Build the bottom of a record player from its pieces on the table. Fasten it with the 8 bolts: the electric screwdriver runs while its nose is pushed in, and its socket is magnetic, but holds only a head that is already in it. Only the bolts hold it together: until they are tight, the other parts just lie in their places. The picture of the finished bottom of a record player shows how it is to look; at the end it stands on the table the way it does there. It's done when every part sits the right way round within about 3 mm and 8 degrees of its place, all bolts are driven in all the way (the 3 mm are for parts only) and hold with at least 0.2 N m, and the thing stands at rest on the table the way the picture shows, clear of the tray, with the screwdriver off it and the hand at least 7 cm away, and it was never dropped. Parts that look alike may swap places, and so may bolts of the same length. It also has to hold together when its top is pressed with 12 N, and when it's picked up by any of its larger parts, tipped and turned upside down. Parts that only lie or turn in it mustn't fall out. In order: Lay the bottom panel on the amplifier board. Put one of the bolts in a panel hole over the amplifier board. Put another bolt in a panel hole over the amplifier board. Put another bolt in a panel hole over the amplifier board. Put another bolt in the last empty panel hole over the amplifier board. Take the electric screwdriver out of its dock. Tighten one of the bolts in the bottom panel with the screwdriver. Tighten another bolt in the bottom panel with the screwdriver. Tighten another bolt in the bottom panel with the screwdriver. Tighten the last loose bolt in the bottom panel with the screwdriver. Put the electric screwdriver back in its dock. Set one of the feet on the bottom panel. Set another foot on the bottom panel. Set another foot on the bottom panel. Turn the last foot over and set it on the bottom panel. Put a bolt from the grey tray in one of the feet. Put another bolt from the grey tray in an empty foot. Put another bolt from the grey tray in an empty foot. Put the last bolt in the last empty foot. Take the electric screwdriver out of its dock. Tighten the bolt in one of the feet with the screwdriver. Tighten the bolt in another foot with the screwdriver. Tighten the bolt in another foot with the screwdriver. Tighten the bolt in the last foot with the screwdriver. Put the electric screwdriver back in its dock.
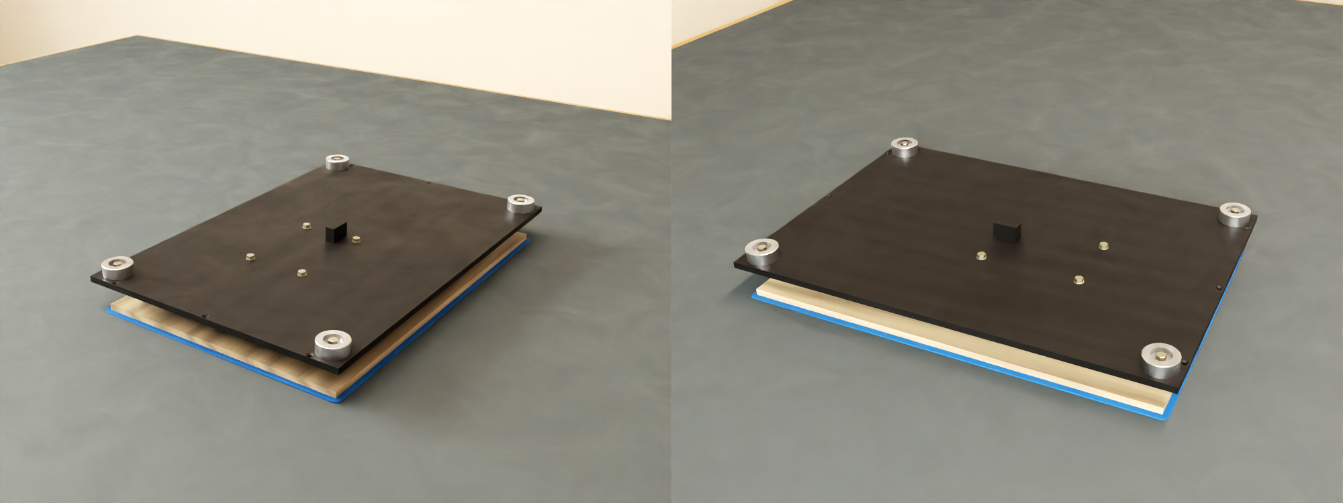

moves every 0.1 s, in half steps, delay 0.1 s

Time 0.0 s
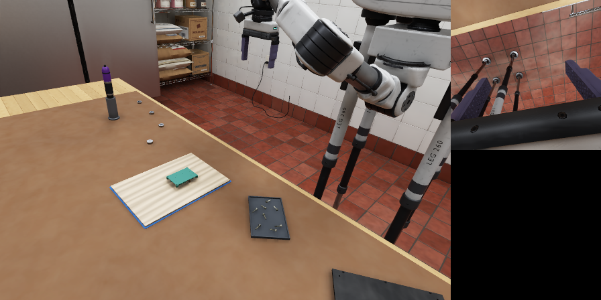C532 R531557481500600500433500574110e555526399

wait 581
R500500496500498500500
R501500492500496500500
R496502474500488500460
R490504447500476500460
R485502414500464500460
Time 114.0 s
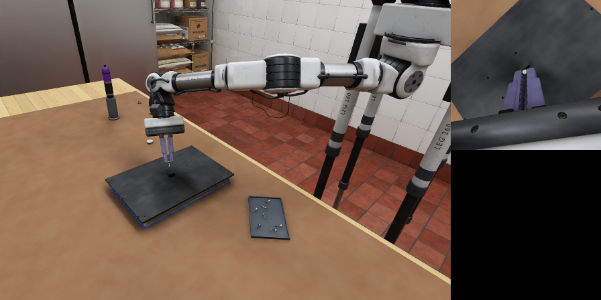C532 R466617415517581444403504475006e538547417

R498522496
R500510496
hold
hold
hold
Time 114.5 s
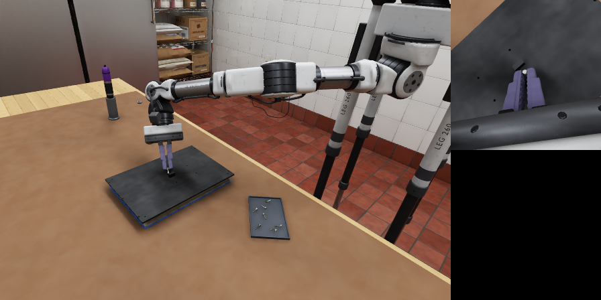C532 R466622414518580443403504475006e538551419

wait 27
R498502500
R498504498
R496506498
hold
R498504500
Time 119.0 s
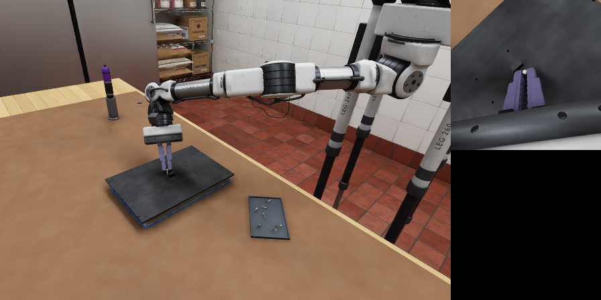C532 R465622414517580443403504476006e538552419

R500498498
R500498498
R500500498
R500504498
hold
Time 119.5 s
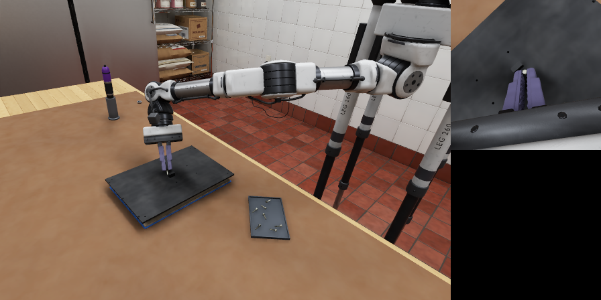C532 R465622413517580443403504476006e538551419

R500504500
hold
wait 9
R500502498
R500502498500500500505
hold
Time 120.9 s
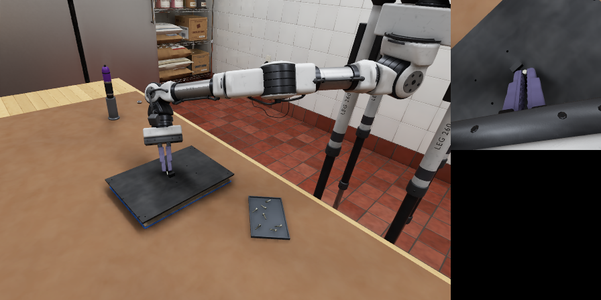C532 R465623413517580443403504476006e538552419

hold
hold
hold
hold
hold
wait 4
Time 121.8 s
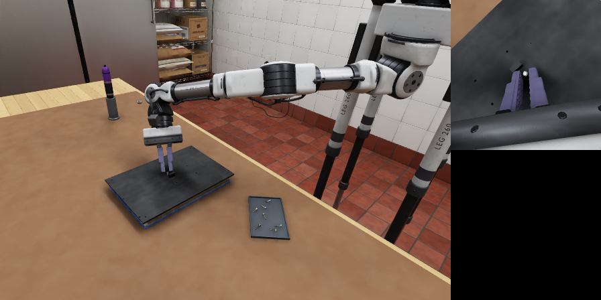C532 R466623413517580443403504476011e538552419

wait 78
R502492498
R504482498500500500503
R515466491502506500500
R530456482506514500500
R551462464508524503500
R572480452512534503500
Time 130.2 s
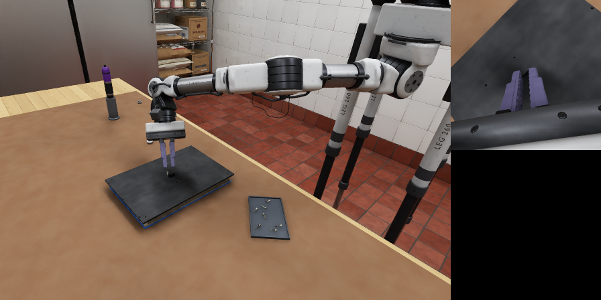C532 R468618412515581443402504479011e540545410

R585492441514540501500
R591492439516542499500e601456368
R591494441516544497500
R591498441518544498500
R589502439516544497500
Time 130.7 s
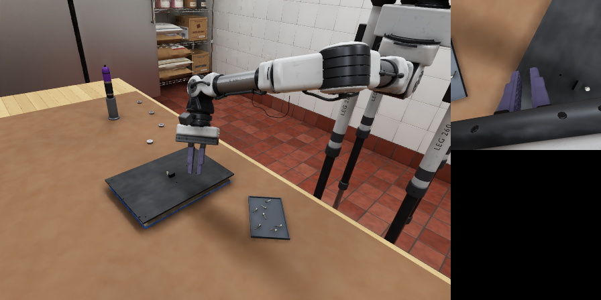C532 R490614398494588452401502516014e563532378

R591506439516544495500
R593506443517544493500
R595504448515544493500
R591504447515542493500
R585508445513540491500
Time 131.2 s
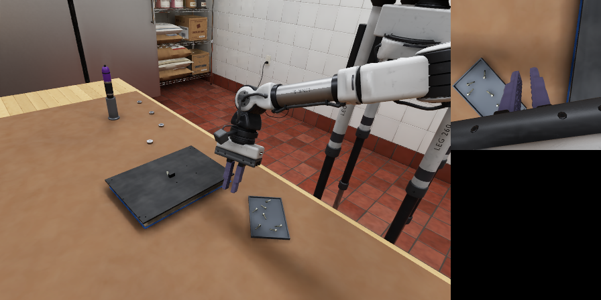C532 R514614383481594470416500554014e597526358

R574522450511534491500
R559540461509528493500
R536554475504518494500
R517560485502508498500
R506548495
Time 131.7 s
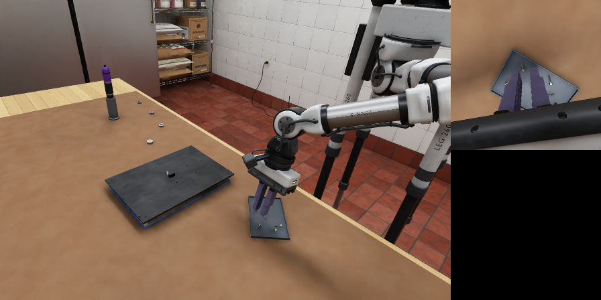C532 R531622372481597484434499575014e620528353

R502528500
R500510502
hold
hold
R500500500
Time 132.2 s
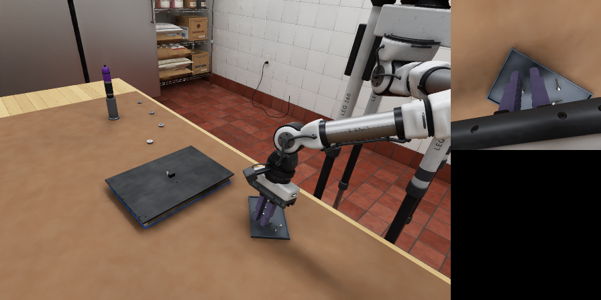C532 R532629372480597485434499575014e619532352

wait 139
R500498500
R500492500
R500486504
R501488510
R500492520500500500503
R499496540500498498500
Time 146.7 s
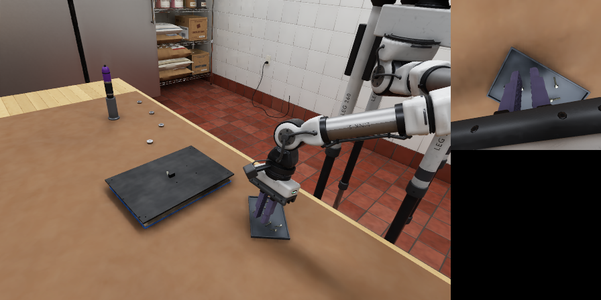C532 R532626373481597485434499575014e619531352

R499498556
R497500558498498500497
R498502546
R500506528
R501510510
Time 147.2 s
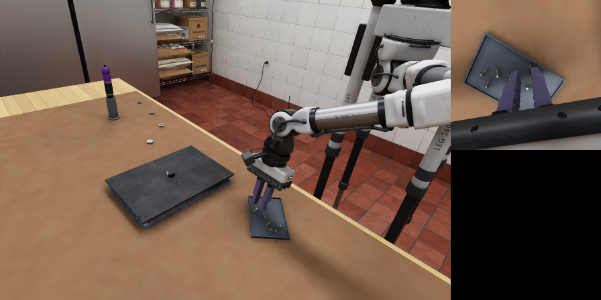C532 R531626385481597483433500574017e613530353

R502512504
R500512502
R500508502
R500504500
hold
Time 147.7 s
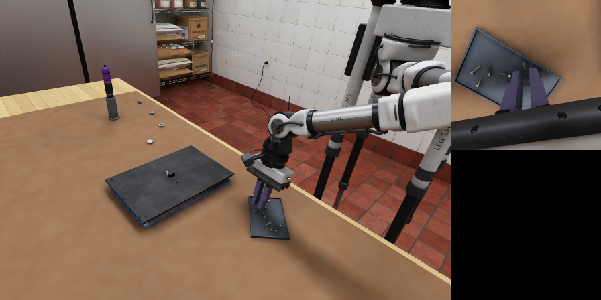C532 R531629386481597484433500574012e611532353

hold
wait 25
R500502498500498498500
R500504498
R500510498500498500500
R500514500500496500500
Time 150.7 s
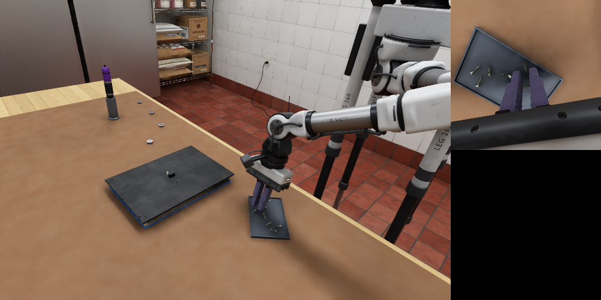C532 R532629386482597484432500574012e611532353

R500512500
R500508500
hold
hold
R502500498500500500494
hold
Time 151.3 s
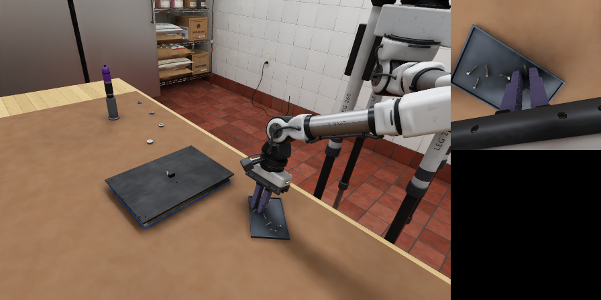C532 R532631386483597483431500573012e610534353

R500500500
hold
hold
hold
R500496500
R500488500500500500497
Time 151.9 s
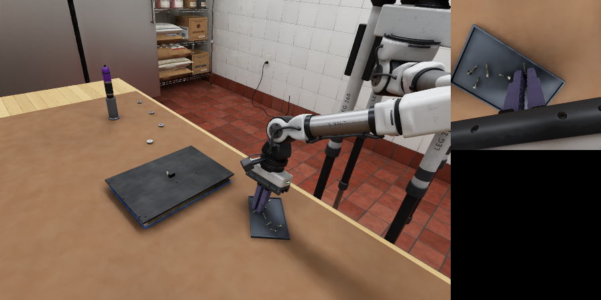C532 R532631386483597483431500573007e610534353

R500482500
R500480500
R498484500
R500492500
R500498500
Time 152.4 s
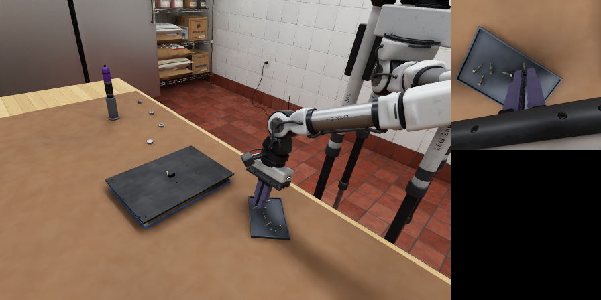C532 R532628386483597483431500573006e611531353

hold
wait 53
R500498500
R496490504502498498500
R491478507507494493500
R479460514513486485500
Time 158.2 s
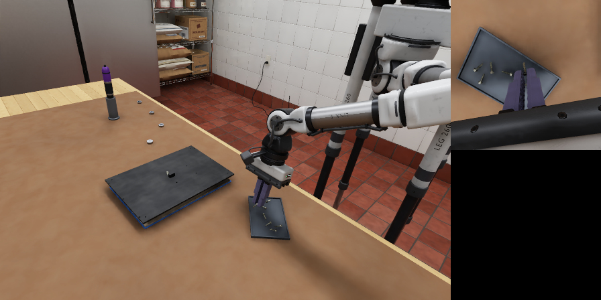C532 R531626387484597484431500572006e611531353

R468448523520476476500e453494510
R455448534527468468500
R447460540535464465500
R442480541541464465500
R440494541543464467500
